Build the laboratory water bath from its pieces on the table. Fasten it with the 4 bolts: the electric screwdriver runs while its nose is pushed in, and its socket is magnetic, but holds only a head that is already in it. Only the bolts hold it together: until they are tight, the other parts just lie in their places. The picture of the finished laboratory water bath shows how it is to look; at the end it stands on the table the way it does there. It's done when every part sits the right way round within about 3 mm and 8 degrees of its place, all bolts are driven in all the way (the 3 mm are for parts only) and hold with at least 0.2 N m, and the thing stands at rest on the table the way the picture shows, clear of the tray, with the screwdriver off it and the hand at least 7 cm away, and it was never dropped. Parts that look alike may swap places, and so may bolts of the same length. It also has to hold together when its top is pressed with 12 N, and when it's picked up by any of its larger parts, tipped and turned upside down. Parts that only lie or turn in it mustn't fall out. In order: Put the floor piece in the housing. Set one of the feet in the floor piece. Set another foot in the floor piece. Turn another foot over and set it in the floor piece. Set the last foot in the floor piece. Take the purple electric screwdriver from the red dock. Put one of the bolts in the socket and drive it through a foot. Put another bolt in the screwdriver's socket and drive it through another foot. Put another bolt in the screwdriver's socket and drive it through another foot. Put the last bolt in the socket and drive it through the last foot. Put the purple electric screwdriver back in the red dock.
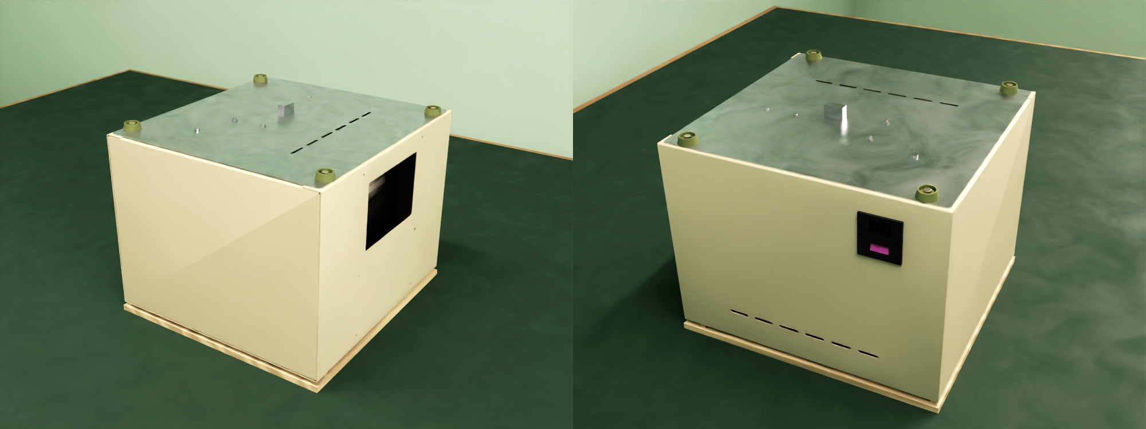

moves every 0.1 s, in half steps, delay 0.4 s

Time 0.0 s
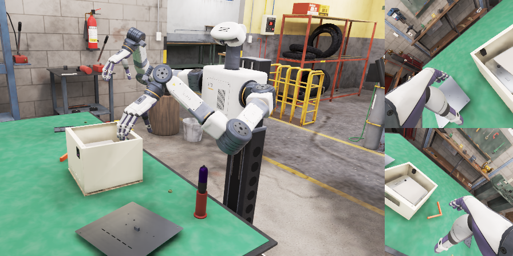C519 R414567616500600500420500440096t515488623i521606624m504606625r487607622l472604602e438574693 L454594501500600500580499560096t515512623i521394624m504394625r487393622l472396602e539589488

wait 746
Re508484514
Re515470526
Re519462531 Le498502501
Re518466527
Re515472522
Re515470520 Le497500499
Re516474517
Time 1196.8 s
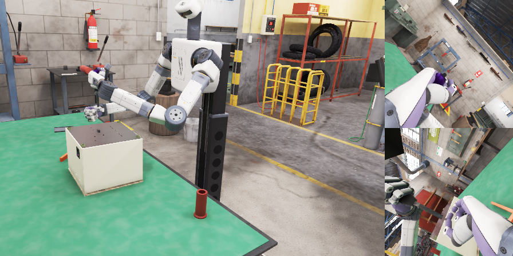C519 R390609613566479428426499433000t518539606i519552608m506543568r490541561l479540555e434619722 L393564630514491599598514488000t535436602i520462567m505463567r491467563l478469560e487600568

R500494500
hold
Ll500492488
hold
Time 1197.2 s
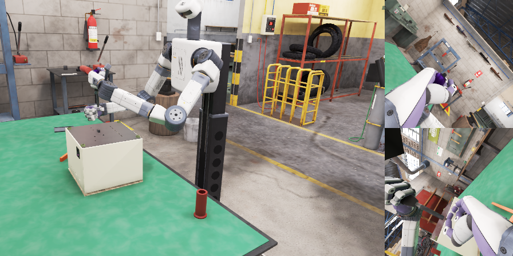C519 R390608613566479428426499433000t518539606i519552608m506543568r490541561l479540555e434619722 L393564630514491599598514488000t535436602i520462567m505463567r491467563l478469560e487600568

hold
Li501494491
hold
Lr499490490
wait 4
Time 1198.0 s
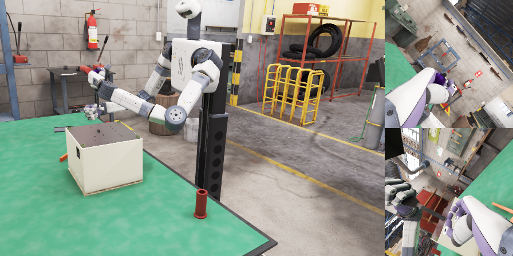C519 R390607613566479428426499433000t518539606i519552608m506543568r490541561l479540555e434618722 L393564630514491599598514488000t535436602i520462567m505463567r491467563l478469560e487600568

hold
hold
hold
hold
Lr499489491
hold
hold
hold
R503500501
hold
R503500501
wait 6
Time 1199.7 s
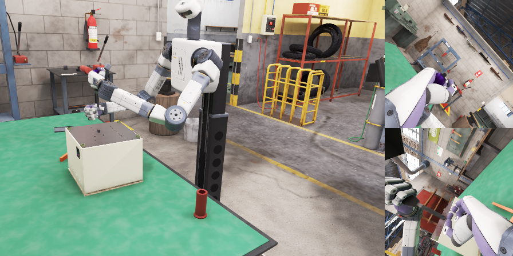C519 R390607613566479428426499433000t518539606i519552608m506543568r490541561l479540555e434619722 L393564630514491599598514488000t535436602i520462567m505463567r491467563l478469560e487600568

hold
hold
hold
R502500499
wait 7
Li500494491
hold
hold
hold
hold
R499498498
hold
hold
hold
hold
hold
hold
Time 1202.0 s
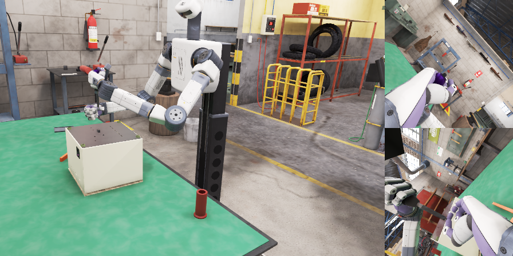C519 R390607612566479428426499433000t518539606i519552608m506543568r490541561l479540555e434619722 L393564630514491599598514488000t535436602i520462567m505463567r490467563l478469560e487600568

Li501494491
Lr498490491
hold
hold
R499500503
hold
R499502503
hold
R500500500
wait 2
Lr499489491
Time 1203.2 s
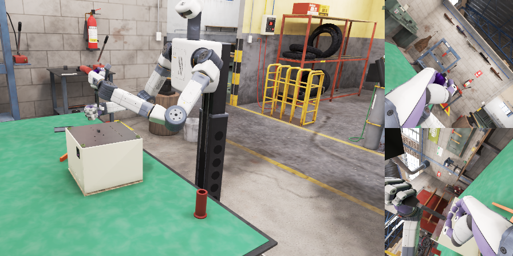C519 R390607613566479428426499433000t518539606i519552608m506543568r490541561l479540555e434619722 L393564630514491599598514488000t535436602i520462567m505463567r490467563l478469560e487600568

hold
hold
hold
hold
hold
Ll501492487
R502498499
hold
Ll500492488
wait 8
R500496500
R500494500
hold
hold
hold
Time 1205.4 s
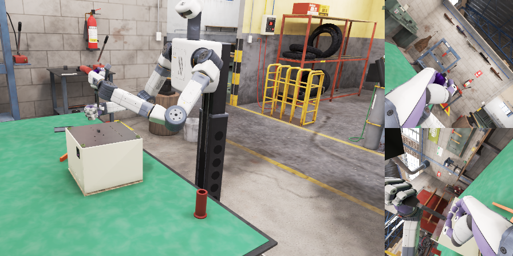C519 R390607612566479428426499433000t518539606i519552608m506543568r490541561l479540555e434619722 L393564630514491599598514488000t535436602i520462567m505463567r491467563l478469560e487600568

hold
Lr499489491
hold
hold
hold
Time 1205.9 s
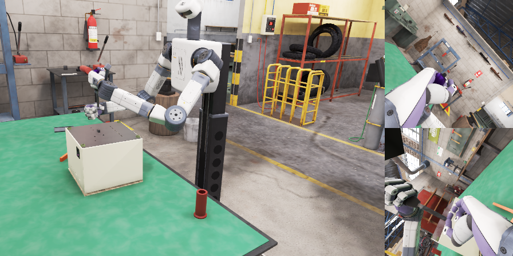C519 R390606612566479428426499433000t518539606i519552608m506543568r490541561l479540555e434618722 L393564630514491599598514487000t535436602i520462567m505463567r491467563l478469560e487600568

R501502502
R501504502
R501506502 Li500494491
R499508503 Ll500492489
R499508503
R498508501
R500508500
R500506500
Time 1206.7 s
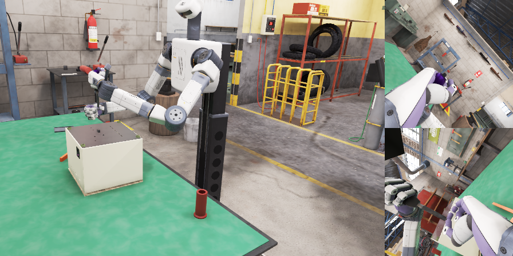C519 R390607613566479428426499433000t518539606i519552608m506543568r490541561l479540555e434619722 L393564630514491599598514488000t535436602i520462567m505463567r491467563l478469560e487601568

R500504500
hold
hold
hold
